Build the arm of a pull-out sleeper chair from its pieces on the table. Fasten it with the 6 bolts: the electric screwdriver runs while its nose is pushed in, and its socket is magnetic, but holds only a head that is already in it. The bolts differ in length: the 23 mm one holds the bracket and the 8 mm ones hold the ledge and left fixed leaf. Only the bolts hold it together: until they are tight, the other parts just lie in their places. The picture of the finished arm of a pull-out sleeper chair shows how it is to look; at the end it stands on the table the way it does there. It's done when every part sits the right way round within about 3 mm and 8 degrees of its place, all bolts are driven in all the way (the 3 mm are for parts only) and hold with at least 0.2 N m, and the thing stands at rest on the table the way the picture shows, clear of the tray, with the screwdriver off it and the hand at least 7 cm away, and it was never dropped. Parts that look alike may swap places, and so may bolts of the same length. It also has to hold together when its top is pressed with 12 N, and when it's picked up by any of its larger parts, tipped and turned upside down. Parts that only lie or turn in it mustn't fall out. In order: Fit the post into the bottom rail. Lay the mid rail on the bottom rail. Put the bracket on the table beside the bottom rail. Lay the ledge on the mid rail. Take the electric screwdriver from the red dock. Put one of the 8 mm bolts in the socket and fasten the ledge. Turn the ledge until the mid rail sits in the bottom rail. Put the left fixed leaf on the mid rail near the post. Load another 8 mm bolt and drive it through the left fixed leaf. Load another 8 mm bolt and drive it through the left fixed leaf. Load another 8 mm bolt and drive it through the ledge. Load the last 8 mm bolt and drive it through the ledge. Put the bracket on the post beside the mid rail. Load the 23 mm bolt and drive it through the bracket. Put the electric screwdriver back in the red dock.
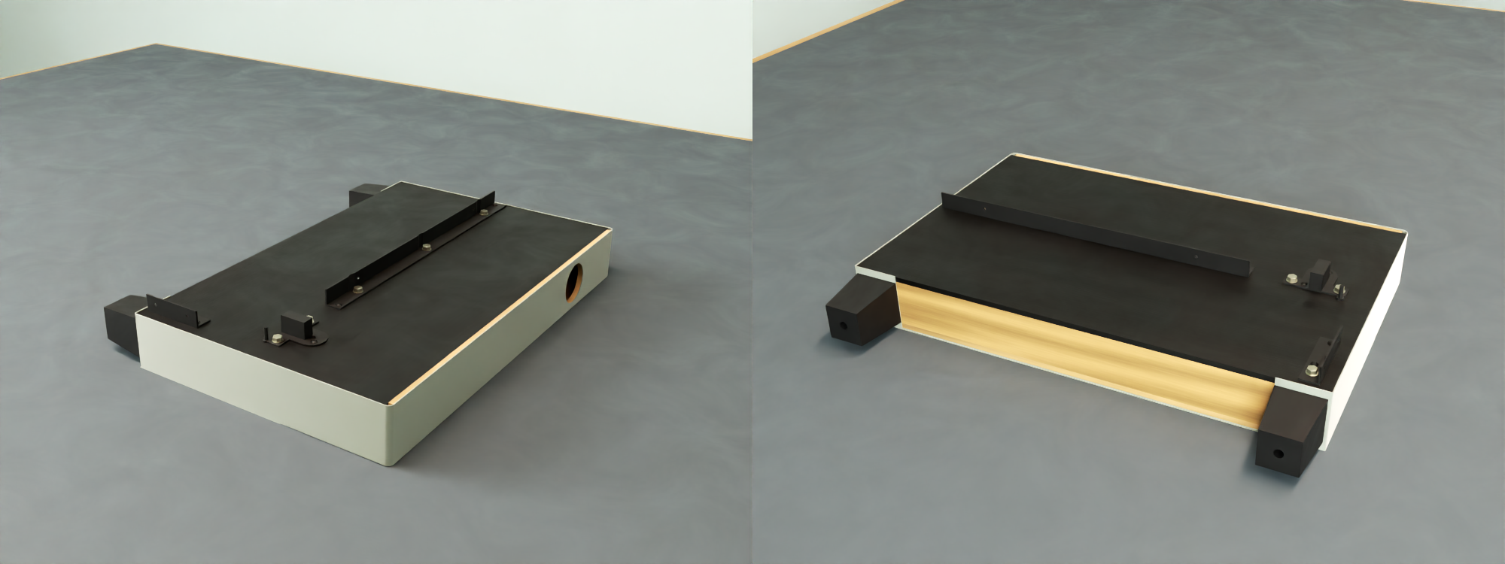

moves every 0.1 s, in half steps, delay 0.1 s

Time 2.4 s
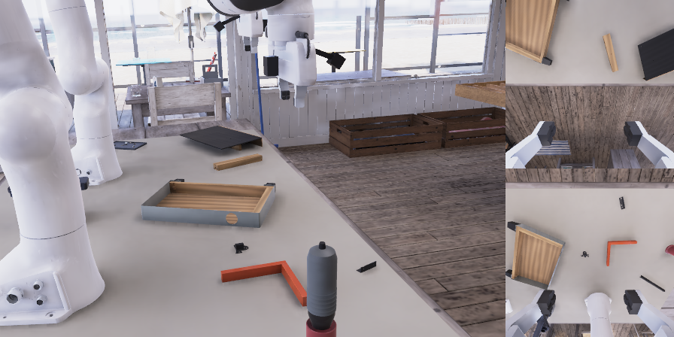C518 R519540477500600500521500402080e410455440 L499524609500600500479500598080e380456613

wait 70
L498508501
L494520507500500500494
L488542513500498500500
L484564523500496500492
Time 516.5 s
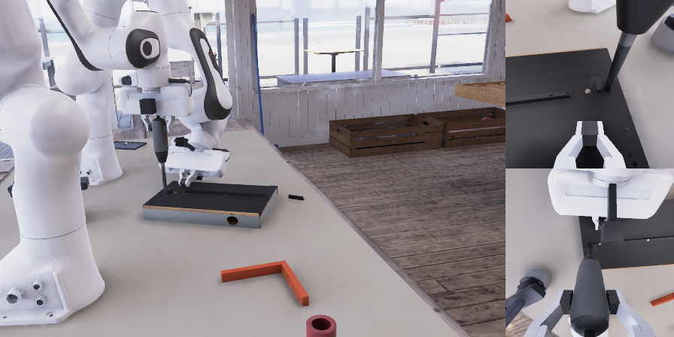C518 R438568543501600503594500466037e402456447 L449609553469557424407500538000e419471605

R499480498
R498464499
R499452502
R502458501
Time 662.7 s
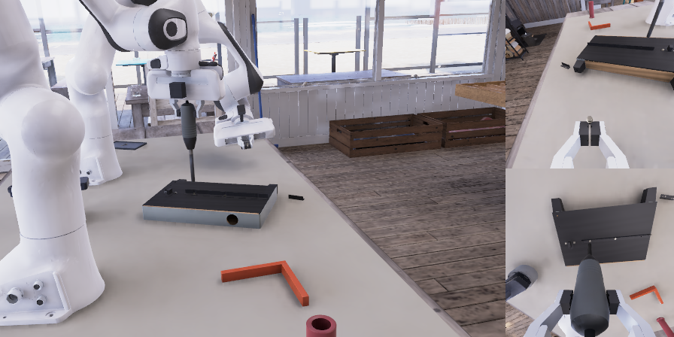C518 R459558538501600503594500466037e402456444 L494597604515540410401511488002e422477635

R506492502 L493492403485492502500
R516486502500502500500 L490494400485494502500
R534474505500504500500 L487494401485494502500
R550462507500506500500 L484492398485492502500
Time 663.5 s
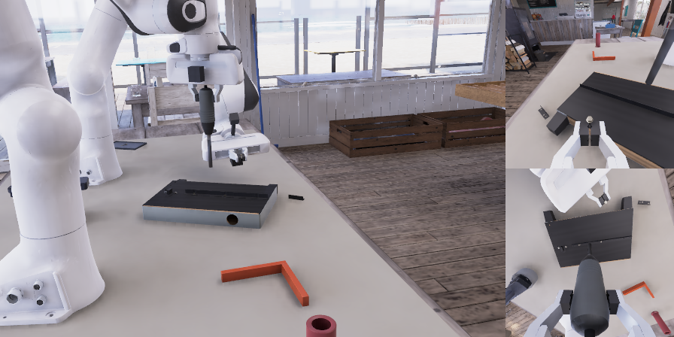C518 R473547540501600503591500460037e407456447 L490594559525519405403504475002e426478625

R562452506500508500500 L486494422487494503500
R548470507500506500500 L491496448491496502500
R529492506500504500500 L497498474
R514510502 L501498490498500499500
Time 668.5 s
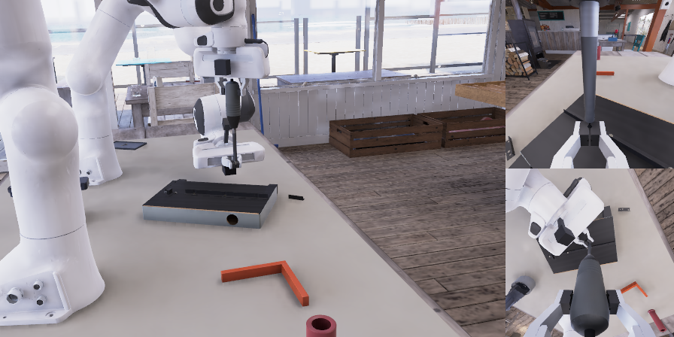C518 R487546542501600503589501453037e415457451 L487592541529511405404500471002e429481621

R502506501
R502506501 L500498500
R500506500
R501506498
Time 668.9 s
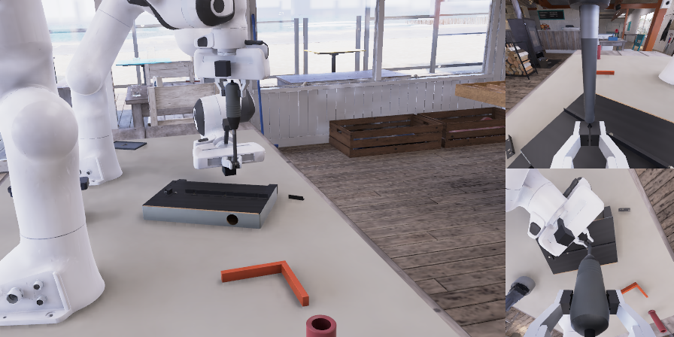C518 R487546542500600503589501454037e416457452 L487593541529511405404500471002e429481621

hold
hold
R500502500501494498500
R500498500501486498500
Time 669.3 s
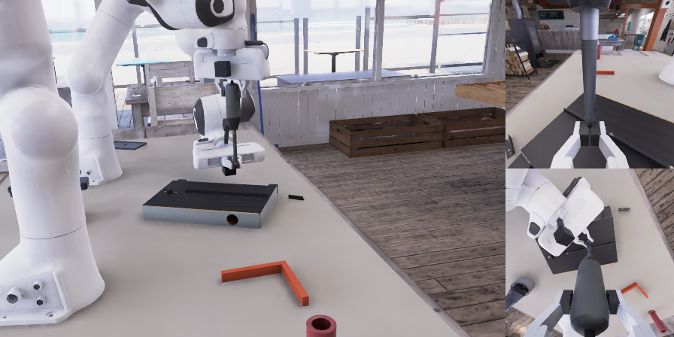C518 R487547542501600503589501454037e416457451 L487593541529511405404500471002e429481621

R500496500500482500500
R500498500500482500500
R500498500501488498500
hold
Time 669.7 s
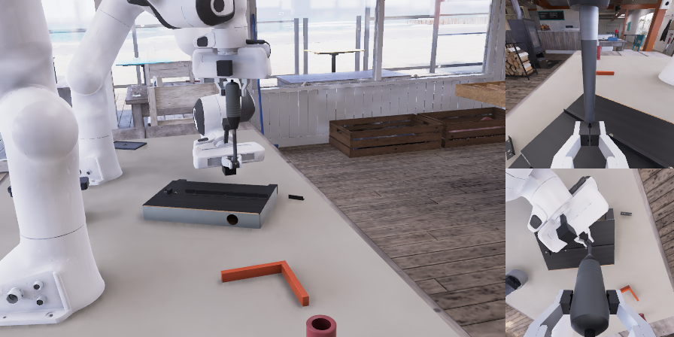C518 R487546542500600503594501465037e416457451 L487592541529511405404500471002e429481621

hold
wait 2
L500500500500500500514
L500500500500500500506
hold
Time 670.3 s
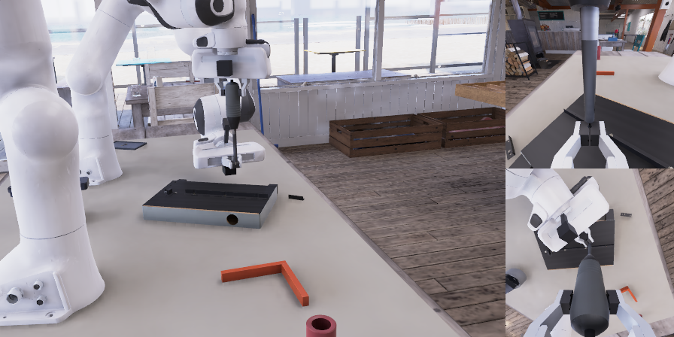C518 R487546542501600503594500466037e416457451 L487592541529511405404500471007e429481621

L500502500500500500496
hold
L500500500500500500497
R500494500 L500500500500500500497
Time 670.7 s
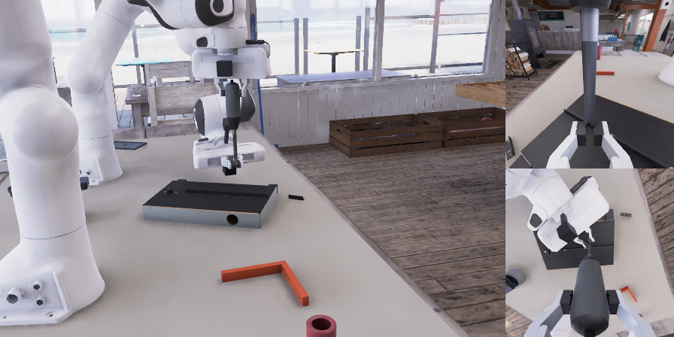C518 R487546542501600503594500466037e416457451 L487593541529510405404500471012e429481621

R500492500
R500490500 L498500499500500500506
R500488500
R500486500 L500500500
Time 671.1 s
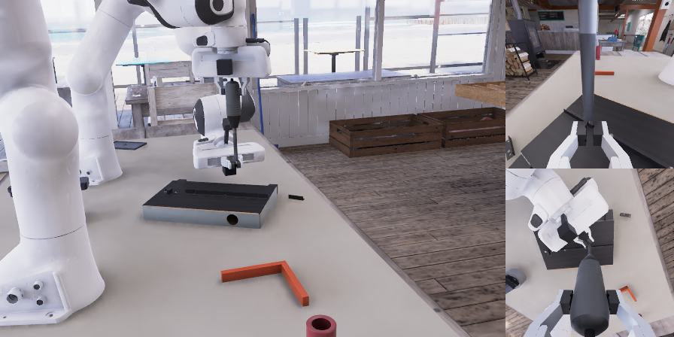C518 R487545542501600503594500466037e415456451 L487593541529510405404500471007e429481621

R500484500
R500484500
R500486500
R500486500
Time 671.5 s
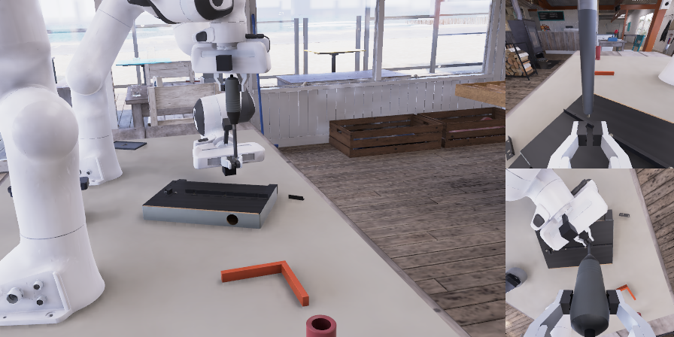C518 R487543542501600503594500466037e414456451 L487593541529510405404500471006e429481621

hold
hold
L500500500500500500497
hold
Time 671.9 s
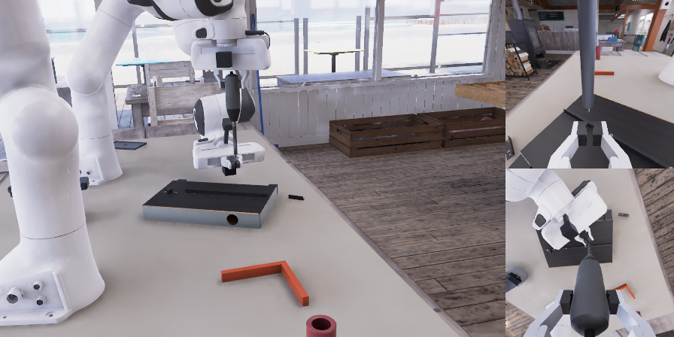C518 R487541542501600503594500466037e414456450 L487593541529510405404500471006e429481621

hold
hold
hold
hold
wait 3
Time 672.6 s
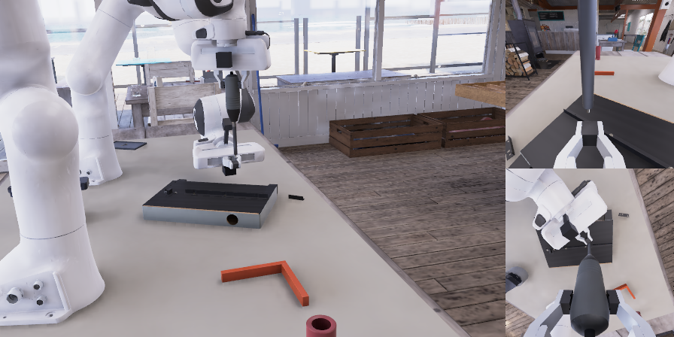C518 R487541542501600503594500466037e414456450 L487593541529510405404500471000e429481621

hold
hold
hold
hold
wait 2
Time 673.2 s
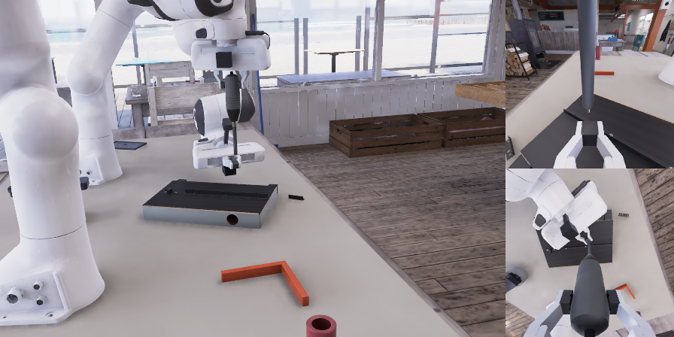C518 R487541542501600503594500466037e414456450 L487593541529510405404500471000e429481621

hold
hold
hold
hold
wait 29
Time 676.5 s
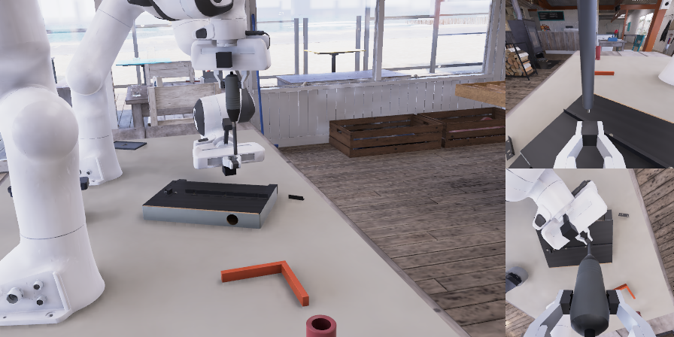C518 R487541542501600503594500466037e414456450 L487593541529510405404500471000e429481621

hold
hold
hold
hold
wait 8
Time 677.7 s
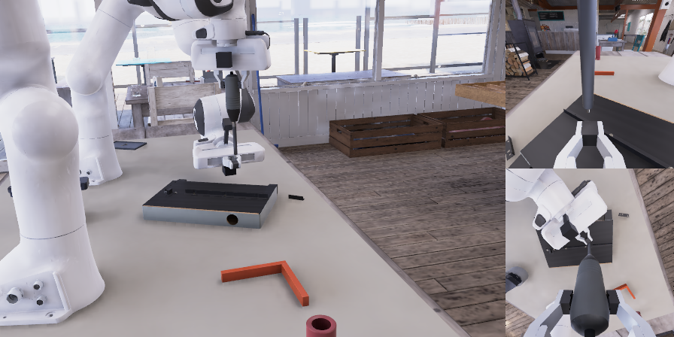C518 R487541542501600503594500466037e414456450 L487593541529510405404500471000e429481621

R501498498 L499500504
R504496493 L497500512
R507496481 L499502518504502501500
R513500466 L510508517514508502500
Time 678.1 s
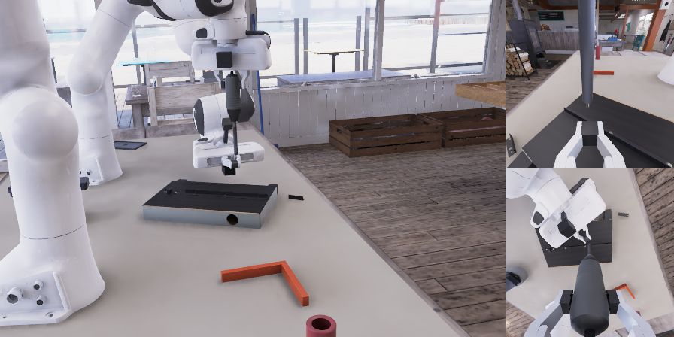C518 R488541541501600503594500466037e414456450 L487593542529510405404500471000e429481622

R522512458 L524514511528518503500
R533536461 L540522496542528505500
R540558465499500502500 L551528487550532507500
R544568468 L553532481550532507500
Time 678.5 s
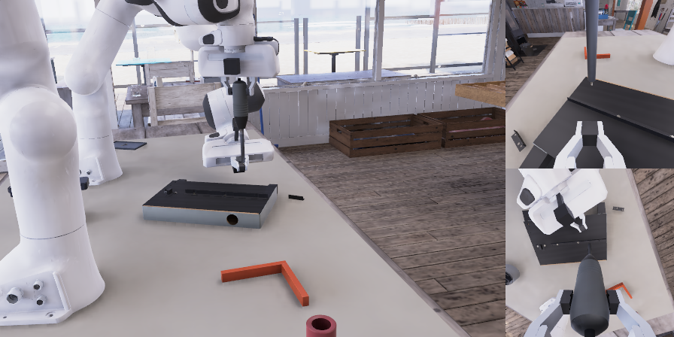C518 R493546533501600503594500466037e413456449 L493596544514532406401502486000e428479618

R539564471 L545532485545526504500
R526552480 L530534489529516501500
R513538491 L514534493515506500500
R505524497 L504528499506500500500
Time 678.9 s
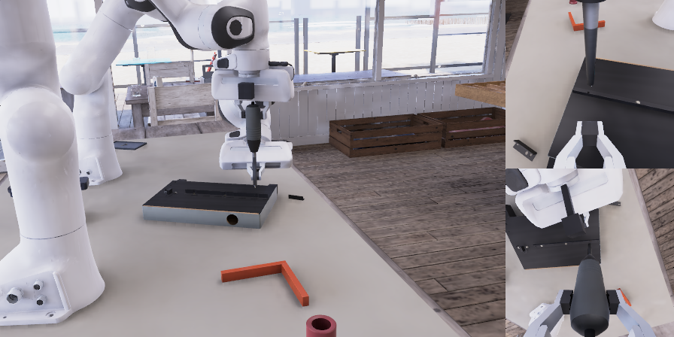C518 R500558528500600503594501466037e421457451 L500602542498554416400500503000e432484611

R502512501 L501514498
L500508500
hold
hold
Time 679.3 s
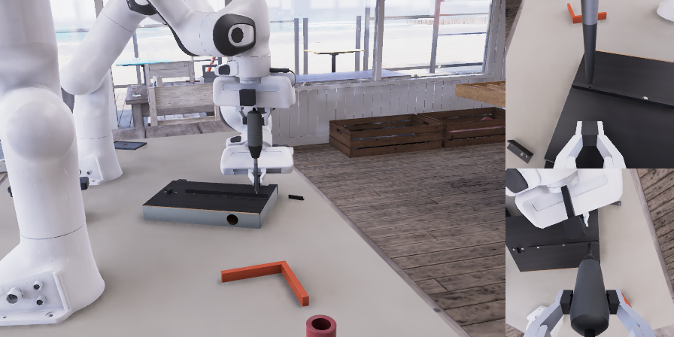C518 R501562527500600503594501466037e423458452 L501606541497557418400500503000e434486610

R500498500
hold
hold
hold
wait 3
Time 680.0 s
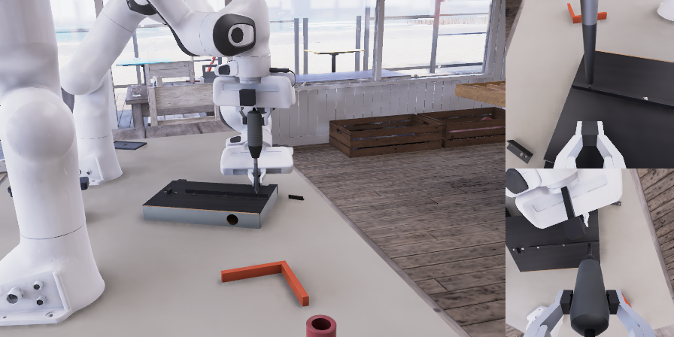C518 R500562527500600503594501466037e423458452 L501606541498557418400500503000e434486610

hold
hold
hold
hold
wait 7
